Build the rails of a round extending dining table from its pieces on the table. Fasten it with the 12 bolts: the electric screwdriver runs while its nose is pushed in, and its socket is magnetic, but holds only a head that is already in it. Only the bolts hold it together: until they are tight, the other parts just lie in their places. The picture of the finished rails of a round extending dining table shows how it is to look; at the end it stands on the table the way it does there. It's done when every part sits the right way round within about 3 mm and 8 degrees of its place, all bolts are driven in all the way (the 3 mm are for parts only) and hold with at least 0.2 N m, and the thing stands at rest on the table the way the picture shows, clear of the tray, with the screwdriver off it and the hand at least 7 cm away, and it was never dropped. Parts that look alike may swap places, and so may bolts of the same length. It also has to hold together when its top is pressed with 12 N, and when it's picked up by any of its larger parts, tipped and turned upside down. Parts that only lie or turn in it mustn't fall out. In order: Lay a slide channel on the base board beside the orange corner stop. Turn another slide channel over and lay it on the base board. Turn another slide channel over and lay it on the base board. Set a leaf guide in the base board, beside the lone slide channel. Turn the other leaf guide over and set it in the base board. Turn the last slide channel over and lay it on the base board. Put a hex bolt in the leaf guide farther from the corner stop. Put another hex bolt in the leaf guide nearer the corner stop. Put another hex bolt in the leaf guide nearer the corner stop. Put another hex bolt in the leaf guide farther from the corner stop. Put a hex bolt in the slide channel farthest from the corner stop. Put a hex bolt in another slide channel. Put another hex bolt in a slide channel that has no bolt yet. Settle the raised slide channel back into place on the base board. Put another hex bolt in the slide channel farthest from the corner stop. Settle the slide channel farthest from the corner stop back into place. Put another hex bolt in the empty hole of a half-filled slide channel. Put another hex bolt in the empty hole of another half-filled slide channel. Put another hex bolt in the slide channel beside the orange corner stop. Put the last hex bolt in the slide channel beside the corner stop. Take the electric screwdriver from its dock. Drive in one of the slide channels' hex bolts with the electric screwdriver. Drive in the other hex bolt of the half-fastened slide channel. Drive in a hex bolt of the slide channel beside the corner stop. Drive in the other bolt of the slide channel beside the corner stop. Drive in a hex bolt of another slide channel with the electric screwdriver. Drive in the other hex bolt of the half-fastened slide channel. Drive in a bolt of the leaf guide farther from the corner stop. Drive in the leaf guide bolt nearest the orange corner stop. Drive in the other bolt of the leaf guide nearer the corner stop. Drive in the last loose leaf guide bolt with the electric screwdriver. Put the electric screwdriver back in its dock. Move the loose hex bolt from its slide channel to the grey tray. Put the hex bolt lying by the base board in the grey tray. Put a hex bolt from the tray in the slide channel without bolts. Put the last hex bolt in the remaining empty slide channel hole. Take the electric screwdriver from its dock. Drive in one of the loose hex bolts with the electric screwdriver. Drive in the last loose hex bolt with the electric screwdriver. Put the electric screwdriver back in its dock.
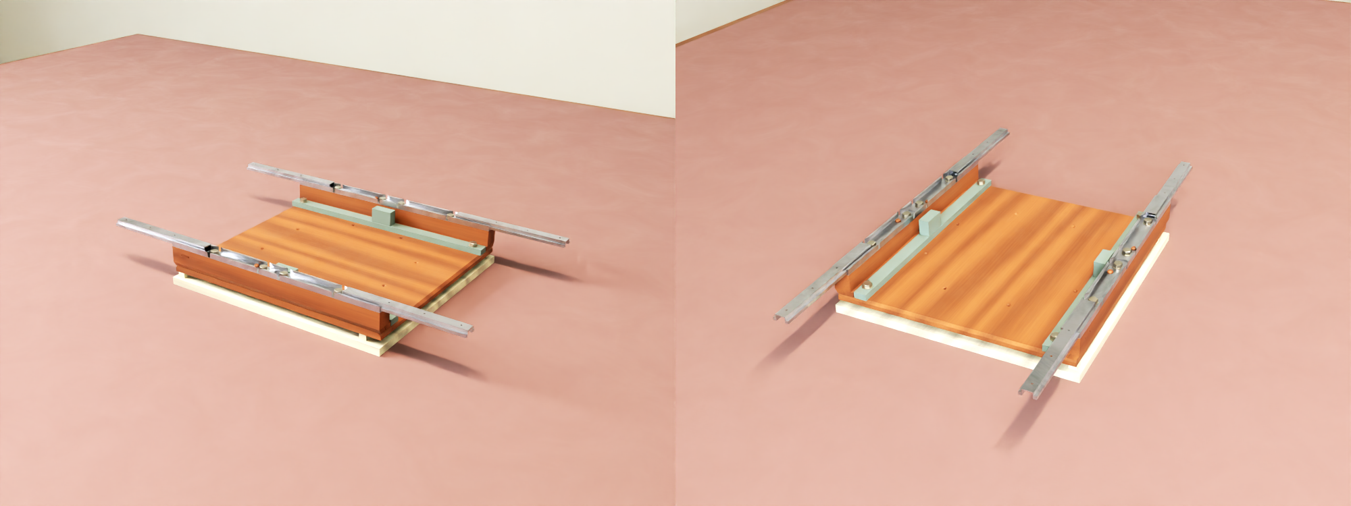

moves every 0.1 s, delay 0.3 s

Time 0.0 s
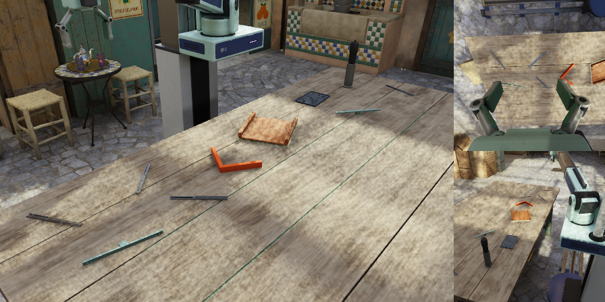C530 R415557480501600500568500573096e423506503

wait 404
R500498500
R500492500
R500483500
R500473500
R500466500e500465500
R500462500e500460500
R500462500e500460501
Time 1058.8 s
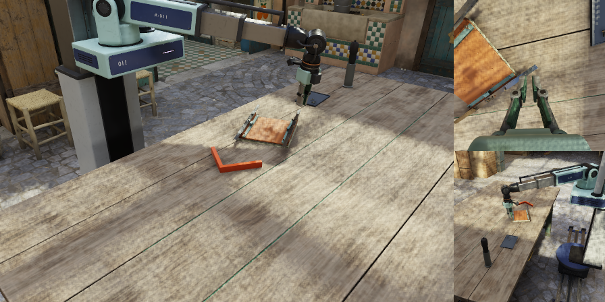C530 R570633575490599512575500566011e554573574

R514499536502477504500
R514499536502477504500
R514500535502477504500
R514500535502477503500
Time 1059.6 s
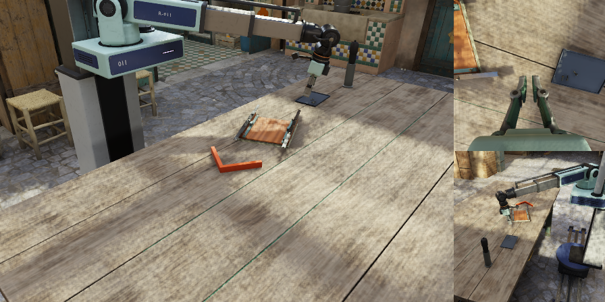C530 R579633597477597508534500594011e568574594

R514500536500477504500
R515500535500477504500
R514503534500477504500
R513511531500479503500
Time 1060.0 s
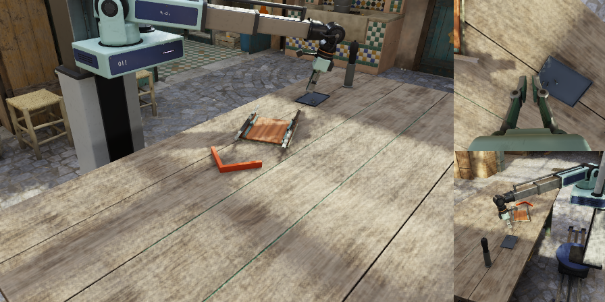C530 R584633609472596502507500600011e576575607

R511520526500483503500
R508528518500488502500
R505529510500493501500
R502526504
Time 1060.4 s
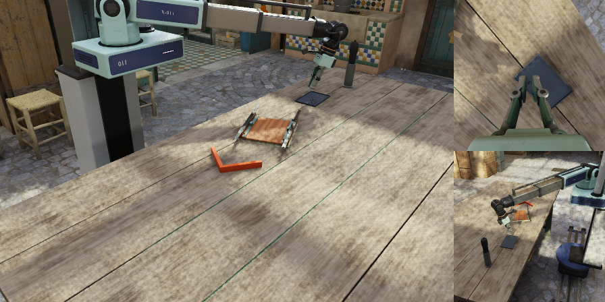C530 R589633620468595494481500598011e583576621

R500518502
R500510501
hold
hold
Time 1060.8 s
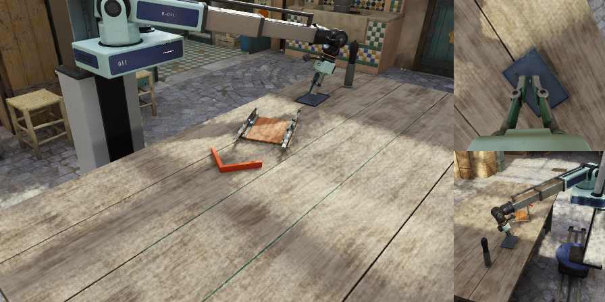C530 R591643625467594490471500596011e586585627

hold
hold
hold
hold
hold
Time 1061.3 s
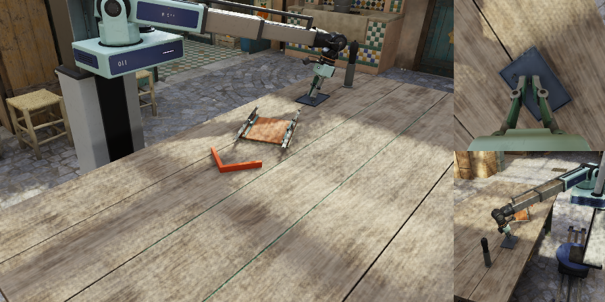C530 R591645625468594490471500596011e586587627

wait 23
R500501500500499500500
R500502500500497500500
R500504500
R500506501500496500500
R500507501
R500508500
R500506500
